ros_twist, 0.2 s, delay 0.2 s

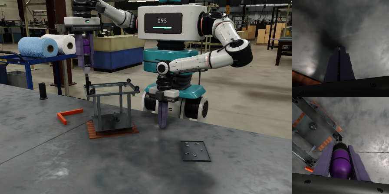R 573 -105 313, 0 1 -100, 99 -11 0, 33. L 332 102 19, 5 -1 -100, 9 100 0, 2. Base. Camera 1268 562 459, -83 -48 -29, -50 86 0

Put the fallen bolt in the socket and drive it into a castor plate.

right_twist: {linear: {x: 0.000, y: -0.004, z: -0.020}, angular: {x: 0.00, y: 0.00, z: 0.00}}
right_gripper: {position: 0.023}
left_twist: {linear: {x: 0.001, y: -0.002, z: 0.096}, angular: {x: -0.50, y: 0.28, z: 0.54}}
left_gripper: {position: 0.000}
cmd_vel: {linear: {x: 0.000, y: 0.000}, angular: {z: 0.00}}
